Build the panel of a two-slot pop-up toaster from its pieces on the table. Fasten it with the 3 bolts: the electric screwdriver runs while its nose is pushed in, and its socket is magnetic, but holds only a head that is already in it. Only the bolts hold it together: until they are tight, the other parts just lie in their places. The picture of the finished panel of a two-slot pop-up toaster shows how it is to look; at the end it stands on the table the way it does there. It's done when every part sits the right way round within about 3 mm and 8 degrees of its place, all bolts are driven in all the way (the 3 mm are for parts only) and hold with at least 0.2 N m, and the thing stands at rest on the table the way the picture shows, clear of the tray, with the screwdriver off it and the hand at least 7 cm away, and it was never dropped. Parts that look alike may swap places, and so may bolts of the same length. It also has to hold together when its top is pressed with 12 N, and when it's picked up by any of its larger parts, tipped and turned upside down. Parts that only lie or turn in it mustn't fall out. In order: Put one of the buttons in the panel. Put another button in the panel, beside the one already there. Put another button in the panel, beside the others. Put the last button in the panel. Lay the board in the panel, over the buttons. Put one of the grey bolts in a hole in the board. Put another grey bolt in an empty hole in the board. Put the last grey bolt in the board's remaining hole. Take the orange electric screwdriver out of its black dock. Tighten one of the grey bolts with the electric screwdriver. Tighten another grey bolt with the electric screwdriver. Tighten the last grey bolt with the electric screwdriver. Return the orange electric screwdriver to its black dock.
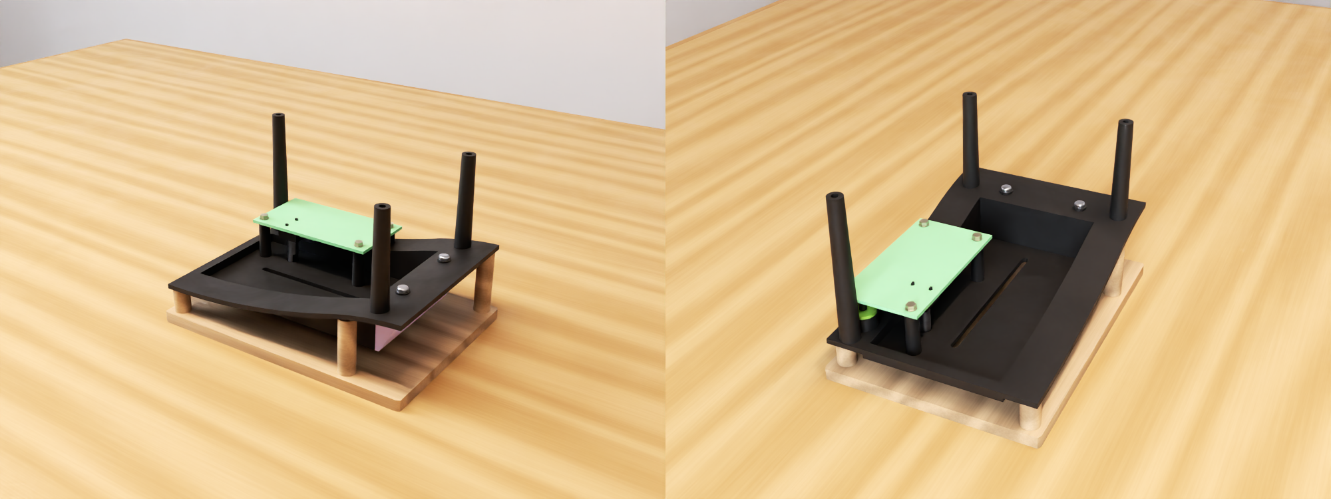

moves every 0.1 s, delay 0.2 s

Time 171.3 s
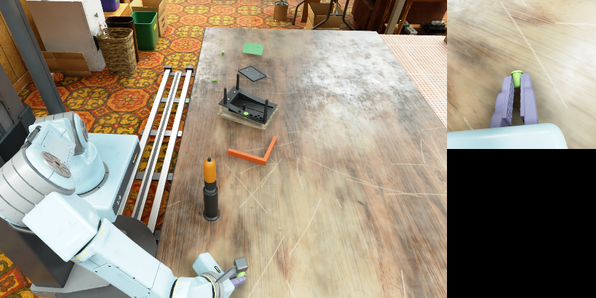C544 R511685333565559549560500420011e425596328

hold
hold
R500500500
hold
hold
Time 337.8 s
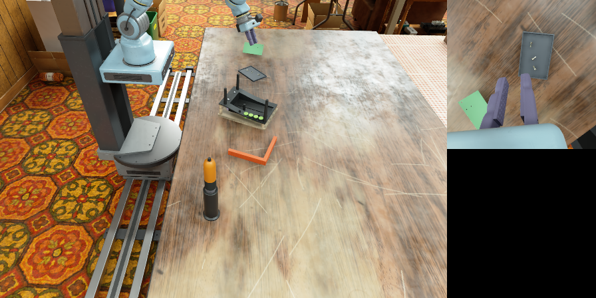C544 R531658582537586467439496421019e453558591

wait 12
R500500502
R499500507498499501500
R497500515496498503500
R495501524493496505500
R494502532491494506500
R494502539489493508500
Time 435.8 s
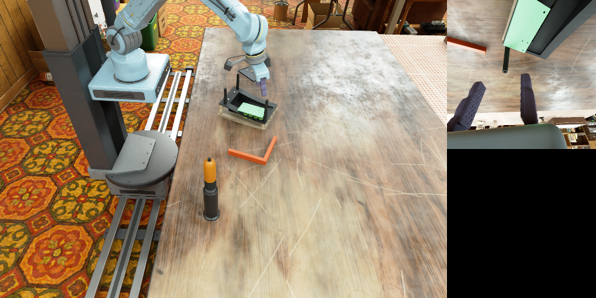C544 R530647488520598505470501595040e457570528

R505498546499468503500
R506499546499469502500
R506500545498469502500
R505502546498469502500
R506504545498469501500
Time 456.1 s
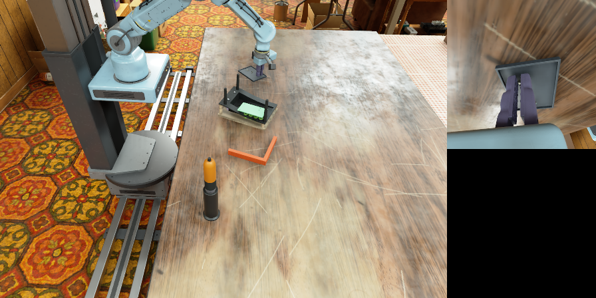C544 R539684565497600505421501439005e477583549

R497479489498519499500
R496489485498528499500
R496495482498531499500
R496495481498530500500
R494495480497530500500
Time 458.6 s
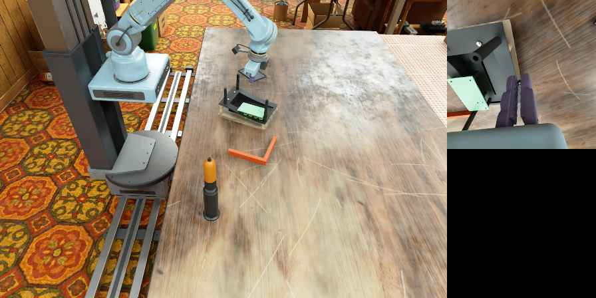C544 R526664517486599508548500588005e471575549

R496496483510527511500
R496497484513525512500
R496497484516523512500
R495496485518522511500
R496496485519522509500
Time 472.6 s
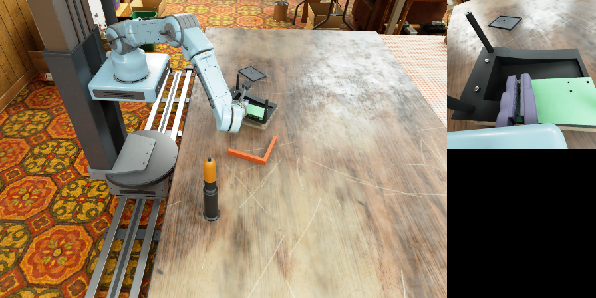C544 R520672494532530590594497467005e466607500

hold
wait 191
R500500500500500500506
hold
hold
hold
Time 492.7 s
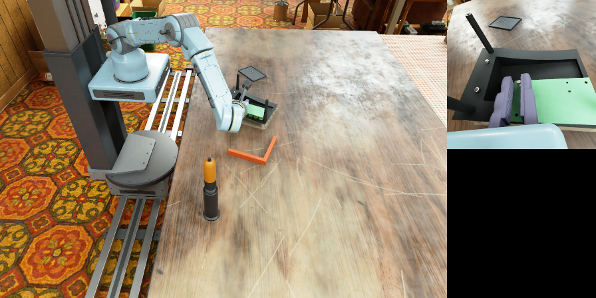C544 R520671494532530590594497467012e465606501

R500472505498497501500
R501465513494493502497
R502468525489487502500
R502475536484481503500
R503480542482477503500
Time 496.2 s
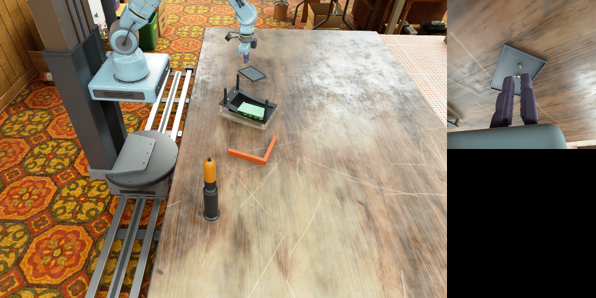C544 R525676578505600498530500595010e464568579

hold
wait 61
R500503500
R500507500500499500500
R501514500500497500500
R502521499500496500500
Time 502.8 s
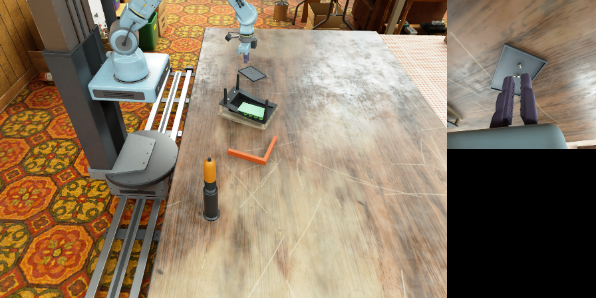C544 R525677578505600498530500596010e465568579

R502522499500497500500
R501516500500498500500
R500510500
R500507500500500499503
R500504500500500499503
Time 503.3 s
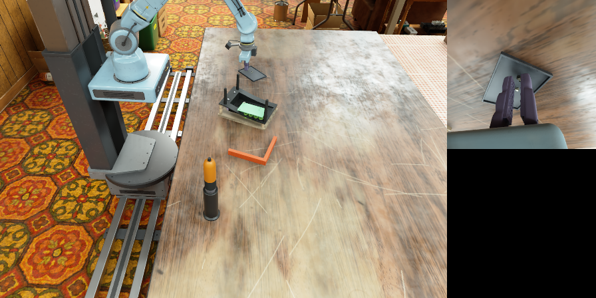C544 R526686578505600499524500597010e470573578

R500502500500500500495
R500502500
hold
R500502501500500500497
hold
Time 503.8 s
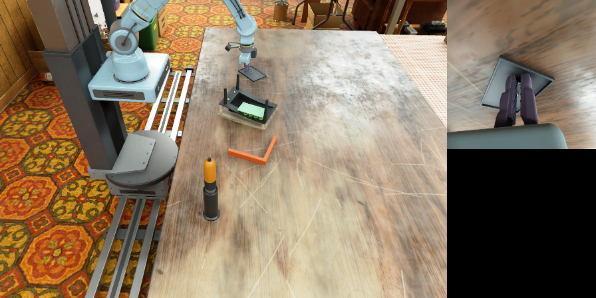C544 R526687578506600499525500597007e470574578

hold
hold
R500502500
hold
hold
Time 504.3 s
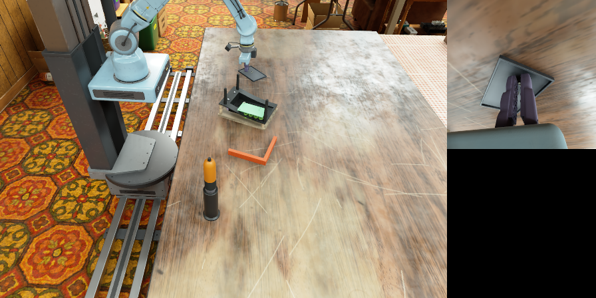C544 R526687578506600498525500597006e470574578

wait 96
R501499499
R502493498
R504482494501501501500
R506470489501502501500
R504464482501508504500
R499462476503515509500
R496463469505520512500
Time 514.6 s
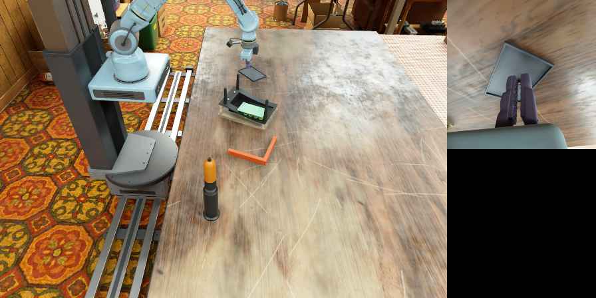C544 R528677574504600499527500596006e466569575

R494463464507523513500
R494464464508524513500
R494465464509524512500
R494471464511525511500
R495477461513526511500
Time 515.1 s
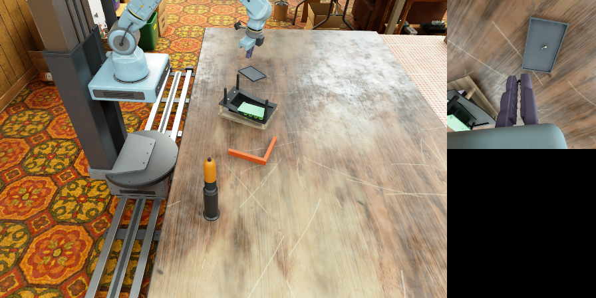C544 R525657557484598513563500578006e464566563

R495485460514527510500
R494490461515527509500
R493493462515527507500
R494497463516527506500
R494499463517527504500
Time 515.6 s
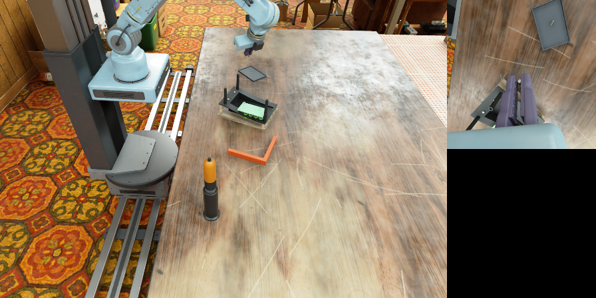C544 R522647536482587546592499538005e465570545

R494501461517526502500
R494503461516526500500
R495506462516527498500
R495509463516527497500
R495511463516526495500
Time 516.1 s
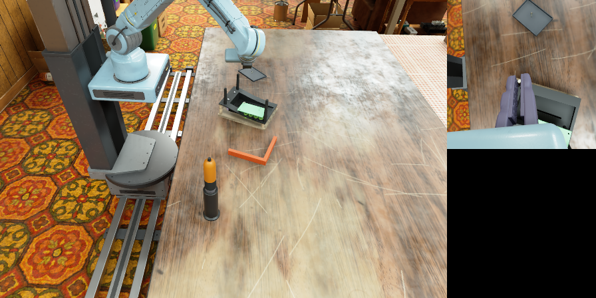C544 R519647516509568573599500488005e462575526

R496514462515527493500e494514474
R496516461514527492500
R496518464513526491500
R494521465512524491500
R495525474508518493500
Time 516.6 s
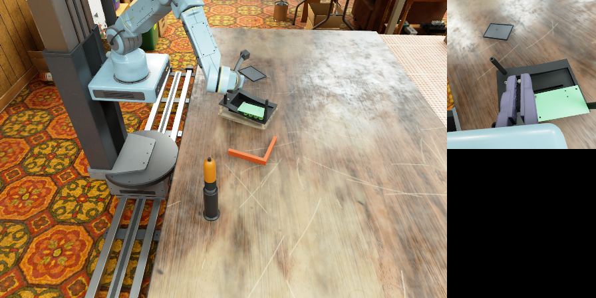C544 R517654495554542573581499441005e458583511

R497530486504510496500
R499527495501504498500
R499519499
R499510500
hold
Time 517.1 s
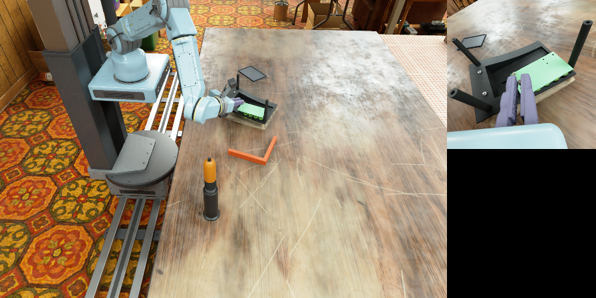C544 R516668485572529563565500424006e458592503

hold
R500500500
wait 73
R500501500
R500502500
R500503500
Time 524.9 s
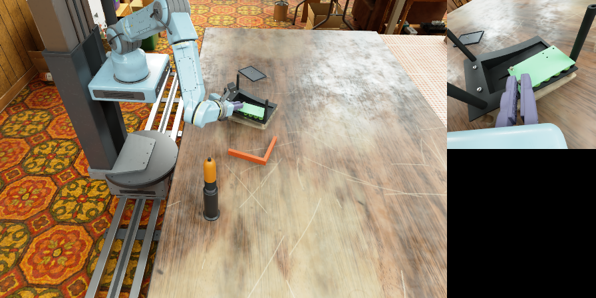C544 R515670485572529563566500424006e458593503

R500504500
hold
hold
hold
hold
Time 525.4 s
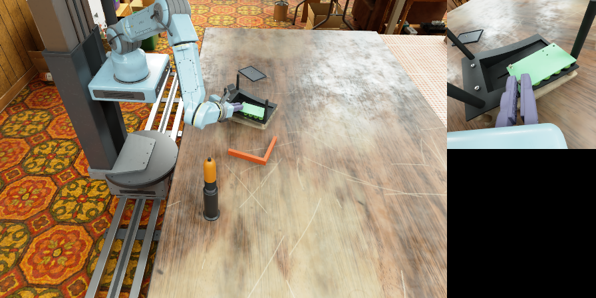C544 R515671485572529563566500424006e459594502

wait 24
R500500500500499500500
R500500500500498499500
R500500499501498499500
R500501500
hold
R500502500
R500502500
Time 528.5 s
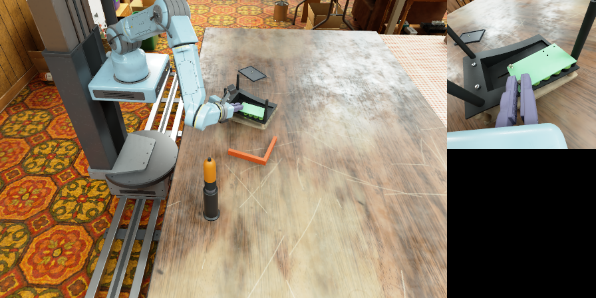C544 R515671485571528565567500426005e458595501

R500502500
R500502500
R500502500
hold
hold
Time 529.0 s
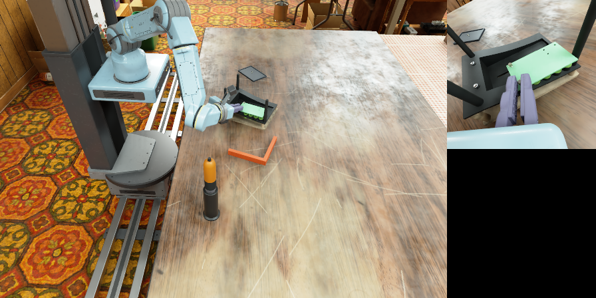C544 R515672485571528565567500426006e459596501

hold
hold
Re489498492
hold
hold
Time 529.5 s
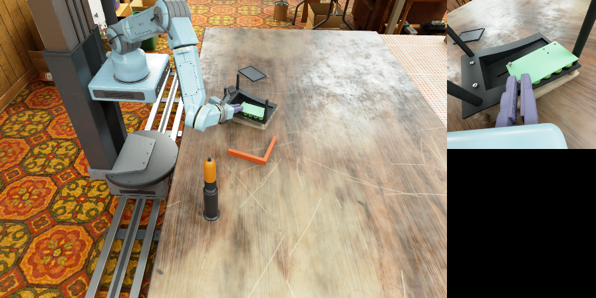C544 R515672485571528565567500426006e457595499

hold
hold
hold
hold
hold
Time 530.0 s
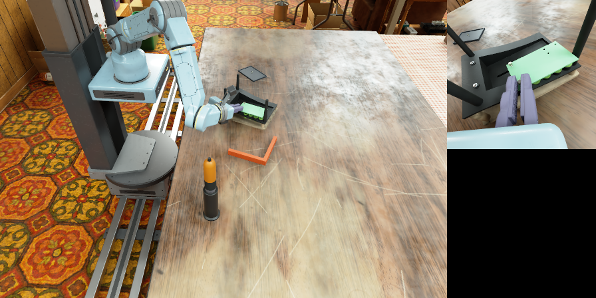C544 R515672485571528565567500426006e456595499

hold
hold
hold
hold
hold
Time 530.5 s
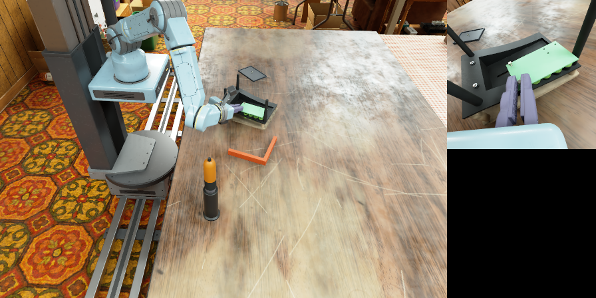C544 R515672485571528565567500426006e456595499

hold
hold
hold
hold
hold
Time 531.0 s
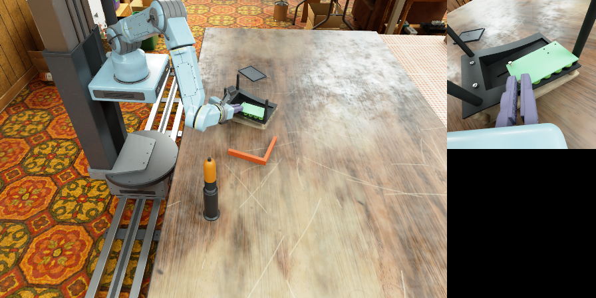C544 R515672485571528565567500426006e456595499

hold
hold
hold
hold
hold
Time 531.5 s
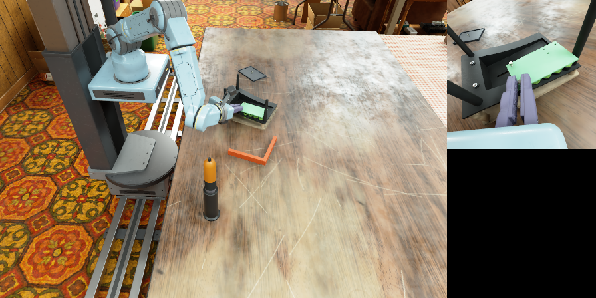C544 R515672485571528565567500426006e456595499

hold
hold
hold
hold
hold
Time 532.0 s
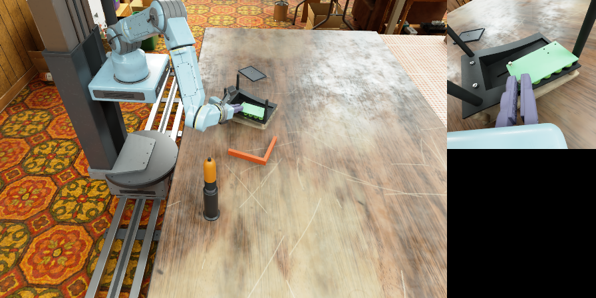C544 R515672485571528565567500426006e456595499

hold
hold
hold
hold
hold
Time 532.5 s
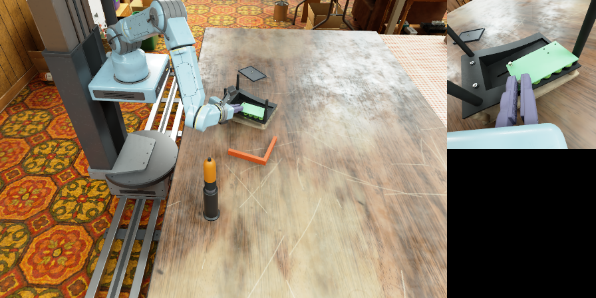C544 R515672485571528565567500426006e456595499

hold
hold
hold
hold
hold
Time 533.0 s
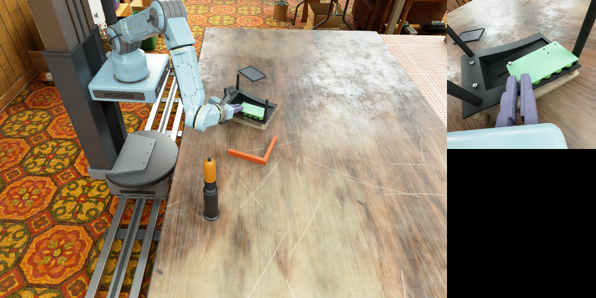C544 R515672485571528565567500426006e456595499

hold
hold
hold
hold
hold
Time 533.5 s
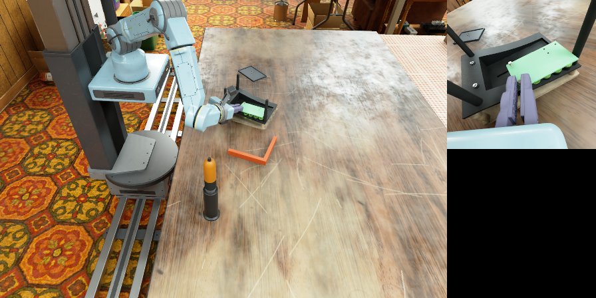C544 R515672485571528565567500426006e456595499

hold
hold
hold
hold
hold
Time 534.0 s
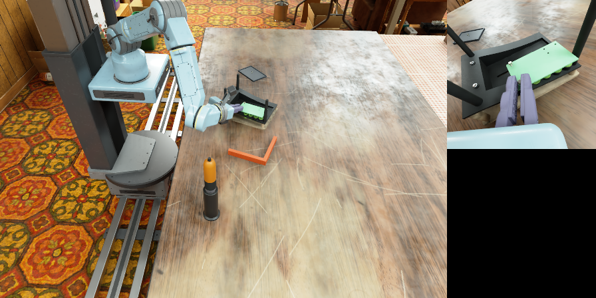C544 R515672485571528565567500426006e456595499

hold
hold
hold
hold
hold
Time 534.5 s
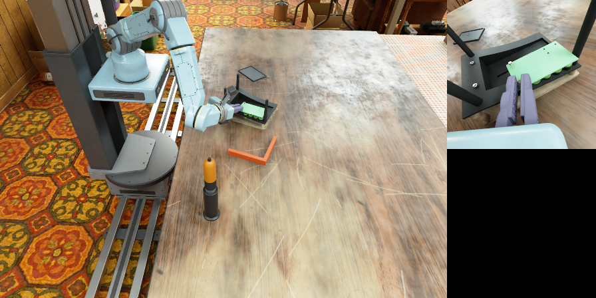C544 R515672485571528565567500426006e456595499

hold
hold
hold
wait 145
R500500500500500500506
hold
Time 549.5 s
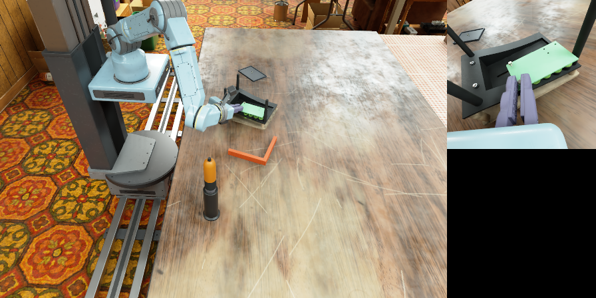C544 R515672485571528565567500426006e456595499

hold
hold
hold
R501498499
R501494498
R501486499
